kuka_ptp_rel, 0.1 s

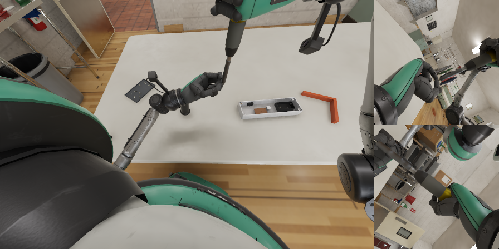R joints 60 13 -32 106 103 -67 -124, 435 128 416, 42 90 -7, -90 42 -9, 0, tips 35 62 104, 20 36 71, 5 35 70, -9 30 66, -21 29 64. L joints -9 13 0 122 110 -48 17, 407 64 237, -9 -94 32, -100 9 -1, 0, tips 18 -39 106, 19 -52 108, 6 -43 72, -10 -40 64, -21 -39 58. Torso joints 229. Base. Head 26 54. Camera 125 32 501, 41 25 -88, 43 -90 -6

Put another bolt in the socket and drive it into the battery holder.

R: PTP_REL {A1 0.62, A2 -0.19, A3 0.12, A4 -0.27, A5 0.07, A6 -0.12, A7 0.41}
